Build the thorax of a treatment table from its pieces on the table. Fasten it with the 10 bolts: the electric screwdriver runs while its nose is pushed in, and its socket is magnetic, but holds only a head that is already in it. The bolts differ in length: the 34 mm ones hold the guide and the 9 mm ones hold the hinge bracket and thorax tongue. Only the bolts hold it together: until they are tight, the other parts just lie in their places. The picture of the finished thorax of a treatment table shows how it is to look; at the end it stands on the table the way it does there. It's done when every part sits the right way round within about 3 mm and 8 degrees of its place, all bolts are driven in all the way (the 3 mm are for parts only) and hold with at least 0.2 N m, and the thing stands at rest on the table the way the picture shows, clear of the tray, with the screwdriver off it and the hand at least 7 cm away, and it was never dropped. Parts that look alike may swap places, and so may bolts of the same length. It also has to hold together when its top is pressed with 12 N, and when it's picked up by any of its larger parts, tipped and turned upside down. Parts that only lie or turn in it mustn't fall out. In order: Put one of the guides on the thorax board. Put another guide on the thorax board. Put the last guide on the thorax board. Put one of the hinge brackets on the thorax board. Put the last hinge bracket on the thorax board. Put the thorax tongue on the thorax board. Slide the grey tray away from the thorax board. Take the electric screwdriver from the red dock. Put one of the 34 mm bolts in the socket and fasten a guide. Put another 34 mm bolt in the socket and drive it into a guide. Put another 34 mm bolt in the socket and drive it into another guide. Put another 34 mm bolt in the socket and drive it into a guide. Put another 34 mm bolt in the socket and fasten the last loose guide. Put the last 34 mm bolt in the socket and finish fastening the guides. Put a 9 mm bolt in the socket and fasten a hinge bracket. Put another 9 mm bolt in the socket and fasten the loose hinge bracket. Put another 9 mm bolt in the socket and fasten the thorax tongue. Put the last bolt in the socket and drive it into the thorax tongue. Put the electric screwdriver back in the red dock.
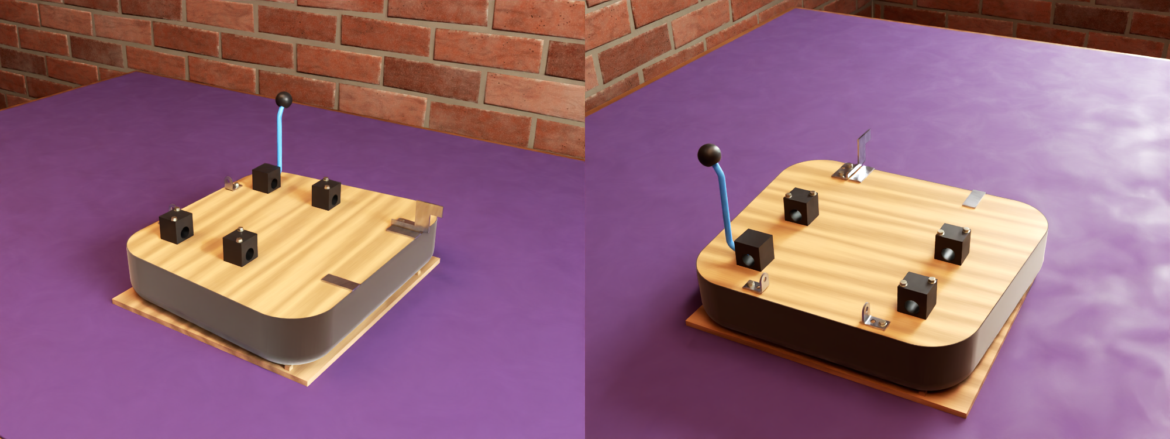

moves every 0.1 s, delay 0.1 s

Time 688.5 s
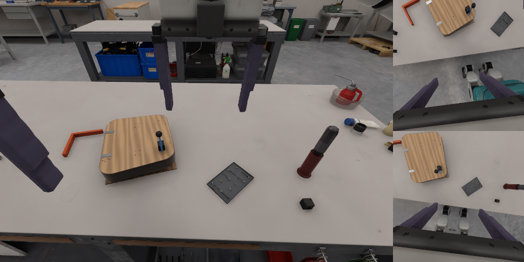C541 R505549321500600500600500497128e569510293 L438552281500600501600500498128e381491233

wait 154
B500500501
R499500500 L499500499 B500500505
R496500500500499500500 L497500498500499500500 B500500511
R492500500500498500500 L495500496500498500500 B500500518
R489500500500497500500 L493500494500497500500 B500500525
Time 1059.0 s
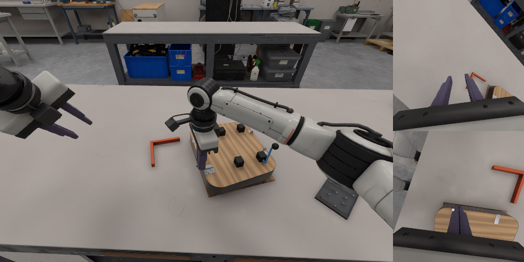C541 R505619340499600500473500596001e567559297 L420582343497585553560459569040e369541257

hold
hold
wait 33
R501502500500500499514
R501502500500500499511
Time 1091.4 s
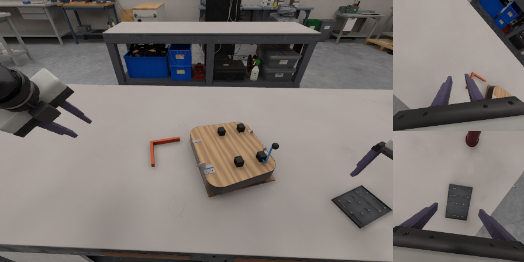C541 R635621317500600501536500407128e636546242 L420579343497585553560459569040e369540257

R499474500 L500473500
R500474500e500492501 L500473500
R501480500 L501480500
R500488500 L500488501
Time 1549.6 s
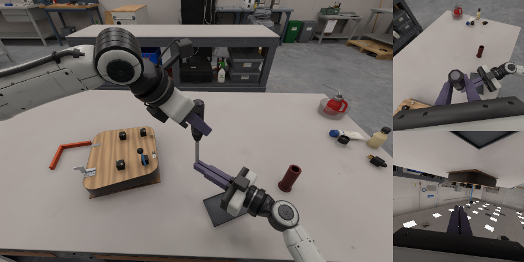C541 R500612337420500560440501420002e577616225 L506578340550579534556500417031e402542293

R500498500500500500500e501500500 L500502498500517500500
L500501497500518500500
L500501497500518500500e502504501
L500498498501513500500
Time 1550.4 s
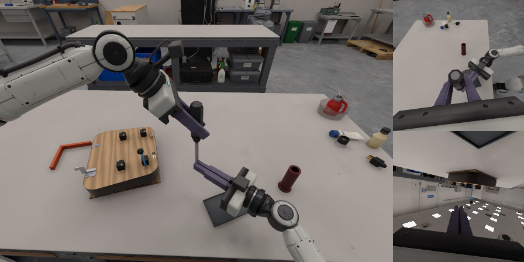C541 R500613337420500560440500420002e577616225 L506579338560579513523498403031e402545293

hold
L501499499
L501500500
L501500501
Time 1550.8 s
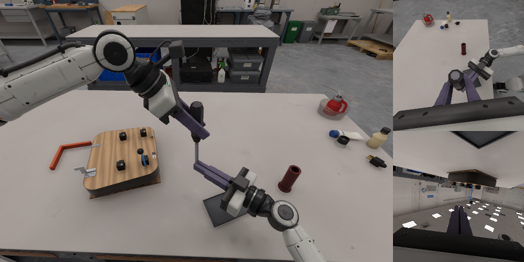C541 R500613337420500560440500420002e577616225 L506580338559579514523499403031e403544293

hold
L500499501
L499499501
L499500501501495500500
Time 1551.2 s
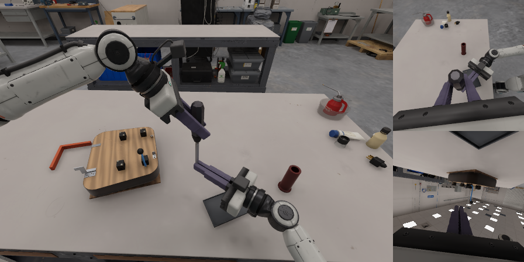C541 R500613337420501560440500420002e577616225 L507580338559580513523498403031e403544294

L499500502501487500500
L499500502501483500500
L498500502500482500500
L498500503500482500500
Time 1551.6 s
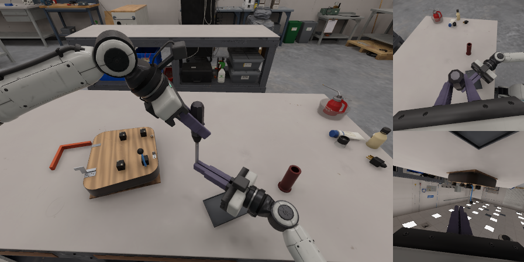C541 R500613337420501560440500420002e577616225 L506580339555579525542499409031e401543293

L497500503500483500500e501492501
L497500502500483500500
L497500502500482500500
L498499502500482501500
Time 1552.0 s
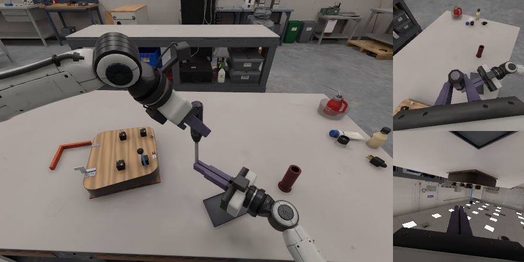C541 R500613337420501560440500420002e577616225 L505579340547579539565499424031e403540293

L498499502500482501500
L498499502500482500500
L497500501500482500500
L497500501500482500500e516491506
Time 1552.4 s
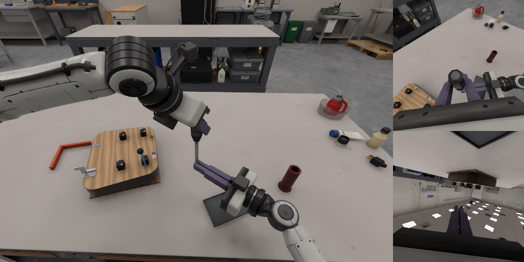C541 R500613337420500560440501420002e577616225 L504579341534579551584499446031e408537296

L498500500500482500500
L498500501500483500500
L498499501500483500500
L497500501499482500500
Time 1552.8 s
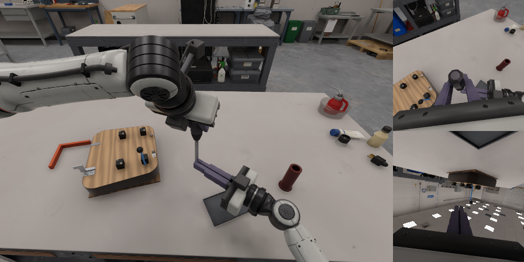C541 R500611337420501560440500420002e578616226 L502578342519579558596499470031e417533299

L497500500500482500500
L497500500500482500500
L496500500500483500500
L498500499500490500500
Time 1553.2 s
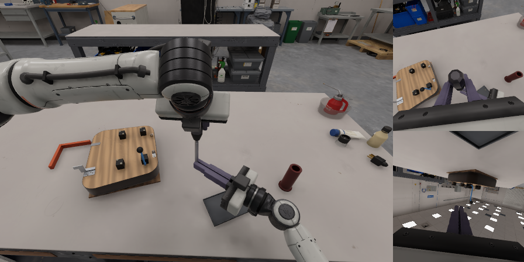C541 R500611337420501560440500420002e578616225 L501578342502579561600499498031e426532301

L500499499500500500500
L501499500499505500500
hold
L501500500500501500500
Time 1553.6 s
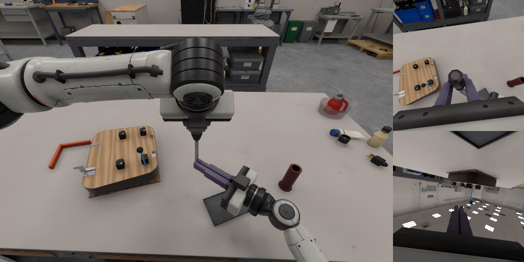C541 R500611337420500560440501420002e578616225 L501578342501579561600499500031e426532301

hold
hold
hold
L500499499
hold
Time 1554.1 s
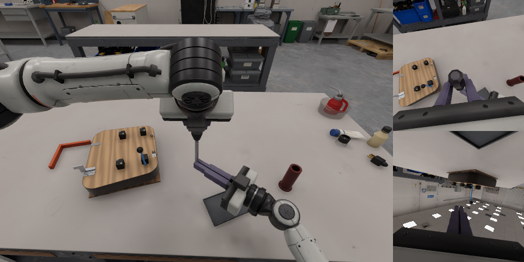C541 R500611337420500560440500420002e578616225 L501578342501579561600499499031e426532301

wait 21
R500500500500500500515
R500500500500500500513
hold
hold
hold
hold
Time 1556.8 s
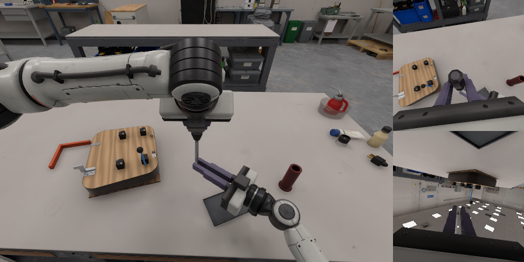C541 R500611337420500560440500420015e578616225 L501578342501579561600499499031e426532301

hold
R501500498
R504500496 L499499500
R510500493501500499500 L497496501
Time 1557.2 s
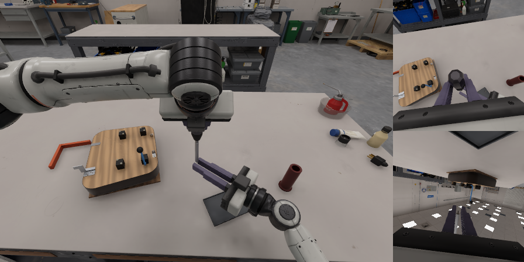C541 R501611336420500560440500420015e578616225 L501578342501579561600499499031e426532301

R514500491502500497500 L494490501
R514502493503500493500 L486479501
R512503496505500490500 L478471501
R509505498506500487500 L471469501
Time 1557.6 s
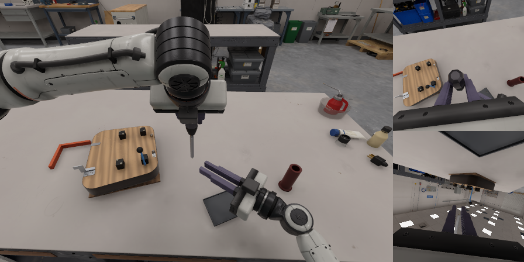C541 R507612333420505560441510420015e584615222 L495570343501579561600499499031e420529300

R507506499507499485500 L465473502
R506506500508499484500 L459482502
R506507500508498484500 L454490502e459500481
R506506500508498484500 L452495502
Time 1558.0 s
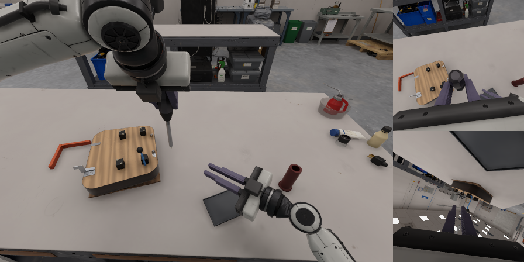C541 R510615333422517560447533422015e590612223 L477561344501579561600499499031e404527293

R507506501508497483500 L452496502
R507506501508497483500 L451498502
R506506501508497484500 L449500503
R505506500507496484500 L448500504e464507466
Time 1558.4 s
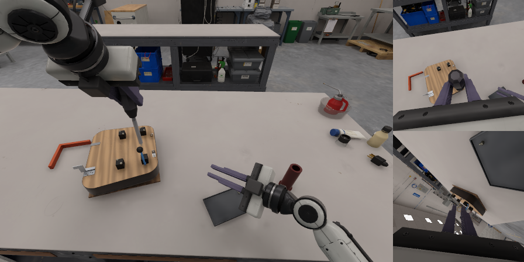C541 R513618333425530560462555425015e595610226 L455561345501579561600499499031e387531281

R505506501507495484500 L449499504500501500500
R507506502507495484500 L449499503
R507506501507494484505 L448501502
R507506501507494484500 L450501502500499501500
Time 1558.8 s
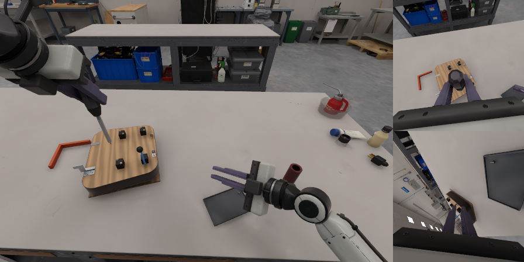C541 R515620334430541558484570430015e599608231 L431561346502579561600499498031e373534264

R507505501506494484500 L454503502
R507505500506493484500 L458511502
R507505501506493484511 L462521503500500500500
R506506501506492484500 L469531502e490505472
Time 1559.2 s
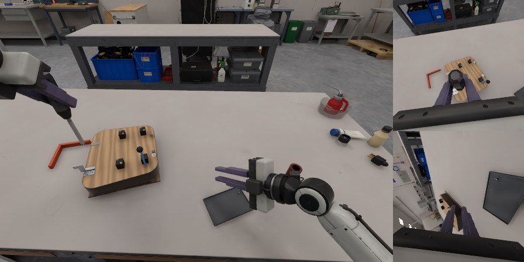C541 R518622334436553555509577437030e603604236 L412566347502579561600499498031e367538251

R507505501505492484500 L475537500
R507506500505492485500 L481537500
R507506500505491485500 L485533500
R507505501505490485500 L490522499
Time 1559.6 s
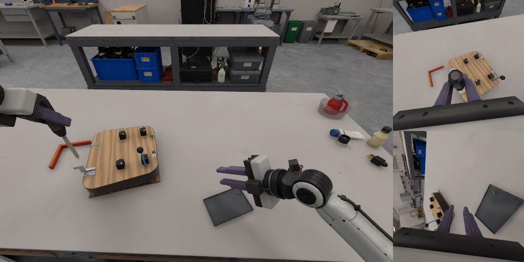C541 R521626335442563552536577447030e605601242 L403583348502579561600499498031e365541243

R507505500504490485500 L495511499
R508505499504490485500 L499506499
R508505500504490485500 L500507499
R508505501503489485500 L501512498
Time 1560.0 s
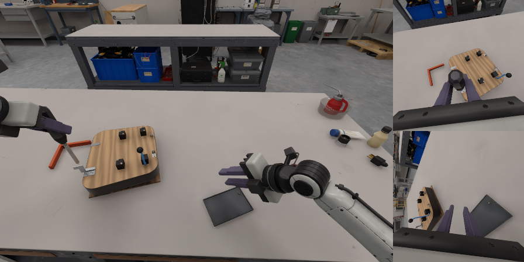C541 R525628335450572548560569460030e607597248 L402588348502579561600499498031e364541241

R507505501503489486500 L501517498
R507505500503489486500 L501519499
R507506500502488486500 L500518500500501500500
R507505501502488486500 L501513500
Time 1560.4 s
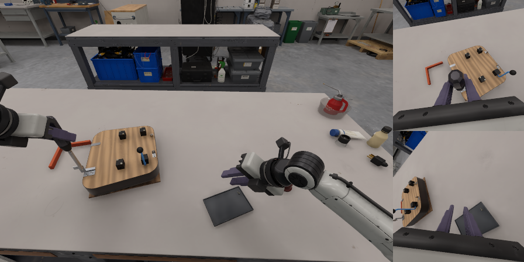C541 R528630335459580544580554475030e608593255 L402596347502579561600499498031e364542241

R506504501502488487500 L500506500
R506504500501489488500 L501502499
R506504500500490490500
R504503500500493493500
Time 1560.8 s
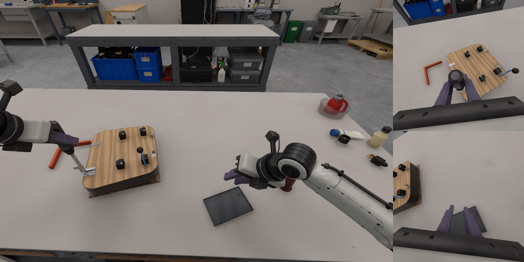C541 R531632336467586539592539491030e607590260 L402598347502579561600499497031e364542240

R502501500501497496500
hold
R500500499500500500500
hold
R500500500
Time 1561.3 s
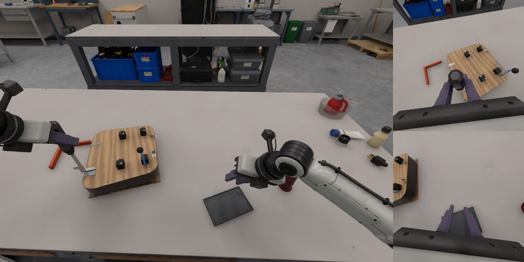C541 R532633335469587538593536494030e607589261 L402598347502579561600499497031e364542240

hold
hold
hold
hold
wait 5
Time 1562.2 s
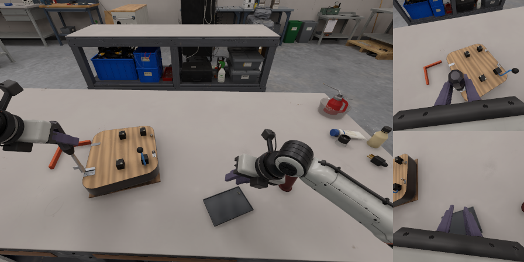C541 R532633336469587538593536494030e607589261 L402598347502579561600499497031e364542240

hold
hold
hold
hold
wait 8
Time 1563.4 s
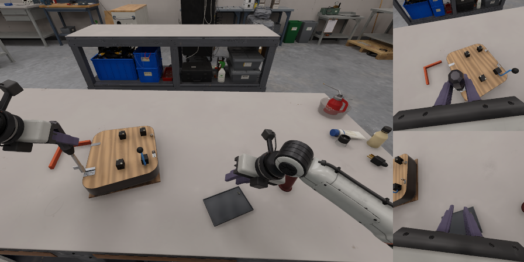C541 R532633336469587538593536494030e607589261 L402598347502579561600499497031e364542240

hold
hold
hold
hold
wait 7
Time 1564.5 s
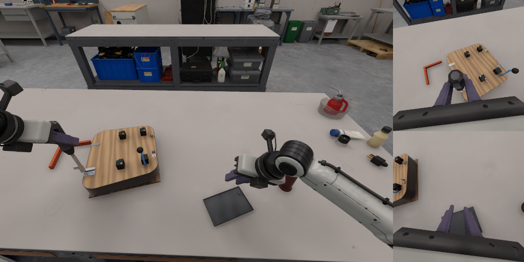C541 R532633336469587538593536494030e607589261 L402598347502579561600499497031e364542240

hold
hold
hold
hold
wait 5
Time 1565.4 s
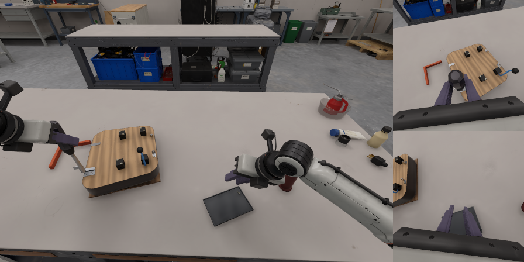C541 R532633336469587538593536494030e607589261 L402598347502579561600499497031e364542240

hold
hold
hold
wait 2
R501500500500499499500 L500501499
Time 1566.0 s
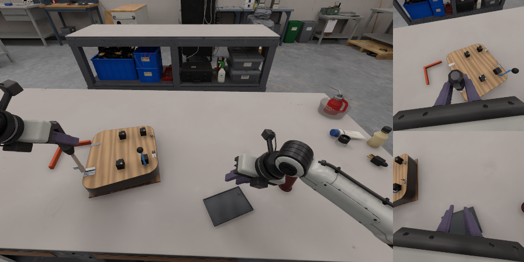C541 R532633336469587538593536494030e607589261 L402598347502579561600499497031e364542240

R502501500500497498500 L499503499
R503502500500494495500 L499503500
R505503500500491491500 L500502500
R507503500500488489500 L501502501
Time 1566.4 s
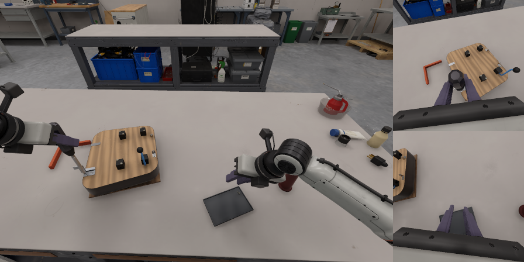C541 R533634336473589536596528502030e606588263 L402600347502579561600499498031e364543240

R508504500500487488500 L501502501
R508505500499486488500 L500502501
R507505500499486488500 L500502500
R507506500499487489500 L500502499
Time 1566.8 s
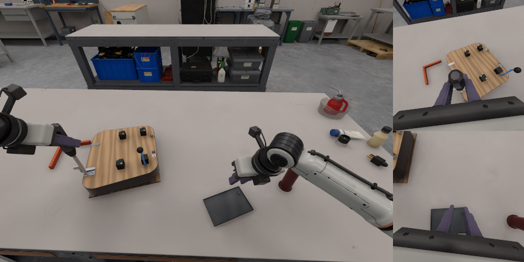C541 R536636336483594530597510523030e605585268 L402601348502579561600499497031e364543241

R506508500498488490500 L500504499
R505512500498491493500 L499506499
R503515500499495496500 L499507500
R501513500500498498500
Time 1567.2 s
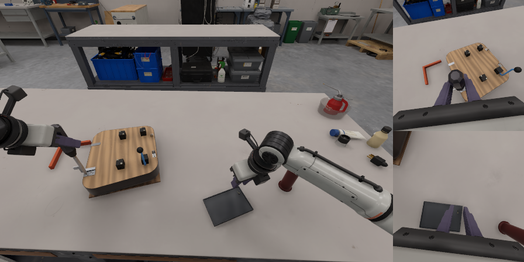C541 R539641336490596526593500536030e603584271 L402602348502579561600499497031e364543241

R500508500
hold
hold
hold
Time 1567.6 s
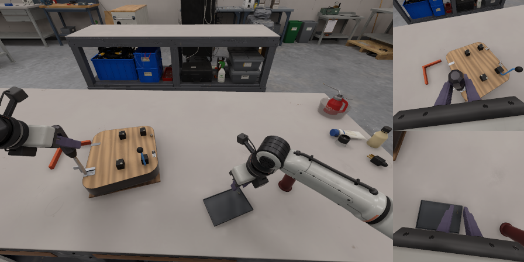C541 R539643336490596527593500536030e603585270 L402602348502579561600500497031e364543241

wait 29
R500501500500500500480 L500503500
R499501500500500499500 L500504500
R499502500499500497500 L500505500
R499504501499500495500
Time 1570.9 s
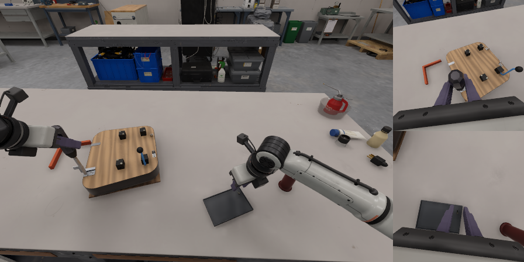C541 R538643336491596527593499536030e601585271 L402603348502579561600500497031e364543241

R499506501499500493500
R499508500499500492500 L500504499
R498508499500500492500
R499507499500500494500
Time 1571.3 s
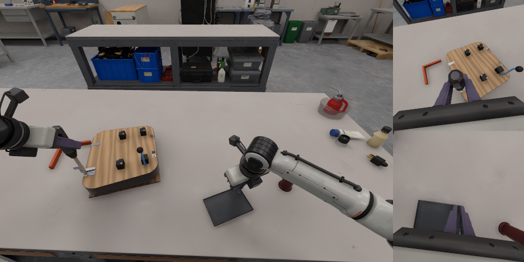C541 R538646336501597525593489536009e596585275 L402603348502579561600500497031e364543241

R500506500
R500505500 L500504500
R500504500
R499503500
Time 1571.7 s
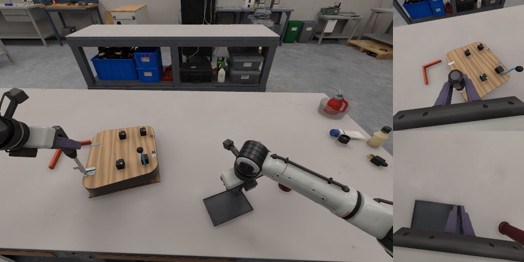C541 R538648336505597525592486536009e595586275 L402603348502579561600500497031e364543241

R498503500 L499505500
R497501500
R497500500
R498500500499500501500
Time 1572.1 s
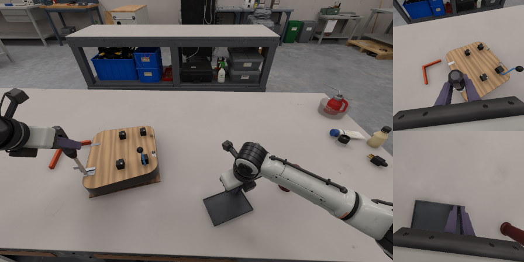C541 R537649335505597525592486536009e594586275 L402603348502579561600499497031e364543241

R499501500499500503500
R500501500498500505500
R500501500497500506500
R501502500497500506500
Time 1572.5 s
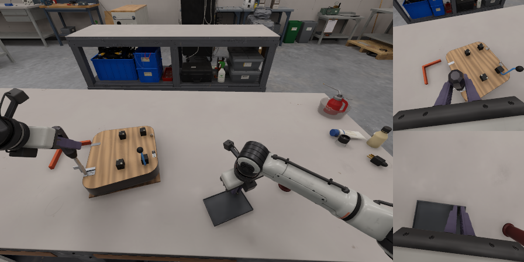C541 R537649335500597523593492537009e596586274 L402603348502579561600499497031e364543241

R500502500498500505500 L499505499
R500502500499501503500
R500501500499500502500 L500505499
L500505500
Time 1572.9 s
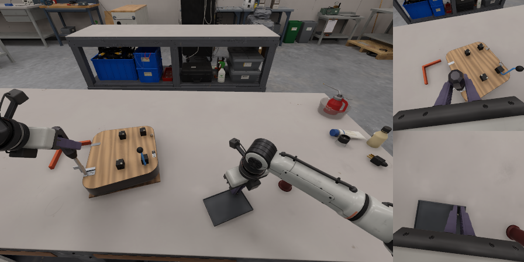C541 R537649335493598520593499536009e598587273 L402603348502579561600499497031e364543241

R500501501500500500500
L500505500
hold
R500501500500500500491
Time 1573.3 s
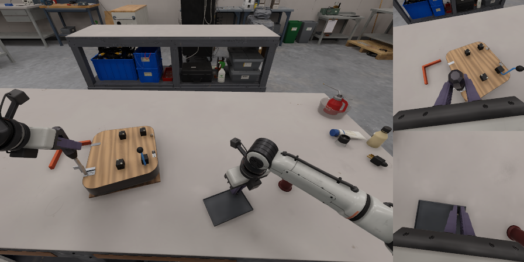C541 R537650335493598520593500537009e598587273 L402604348502579561600500497031e364543241

hold
hold
hold
hold
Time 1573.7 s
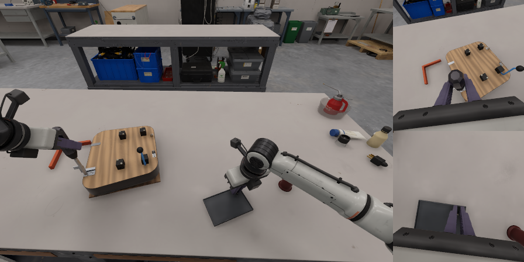C541 R537649335493598520593500537006e598587272 L402604348502579561600500497031e364543241

hold
hold
hold
hold
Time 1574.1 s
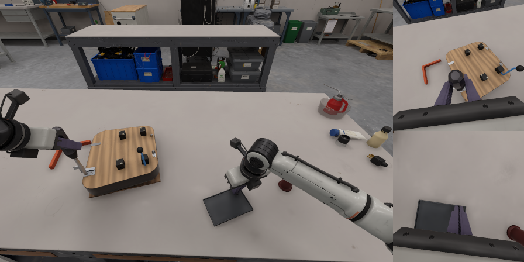C541 R537649335493598520593500537002e598587272 L402604348502579561600500497031e364543241

hold
hold
hold
hold
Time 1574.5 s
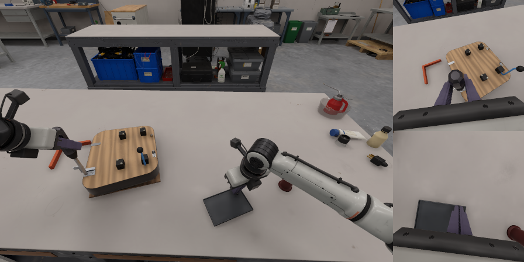C541 R537650335493598520593500537002e598587272 L402604348502579561600500497031e364543241

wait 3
R500499501 L500505499
R500495501
R499488502e503493504
R499482501500501501500
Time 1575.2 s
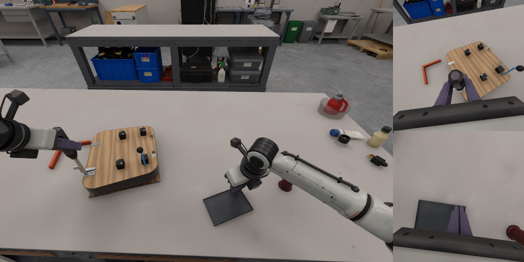C541 R537648335493598520593500537002e598585273 L402604348502579561600500497031e364543241

R498478498500502501500
R497479499501505503500
R496485501502509506500
R494491501502511509500
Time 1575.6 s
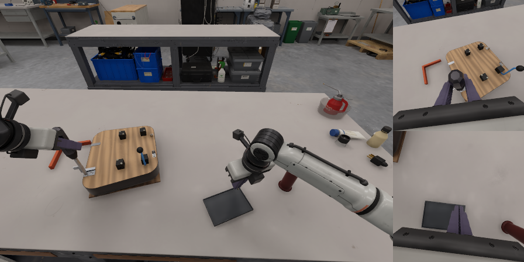C541 R536639335490597522595503531002e600584273 L402604348502579561600500497031e364543241

R491494501502513510500
R490495501502514511500
R491496501501514511500
R492496502501514512500
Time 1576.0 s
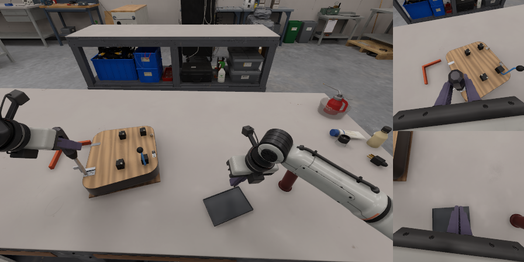C541 R532636335480594528598517511002e602587269 L402604348502579561600500497031e364543241

R491495502501514512500
R491494501500514512500
R491495501500514512500
R491496501500513513500
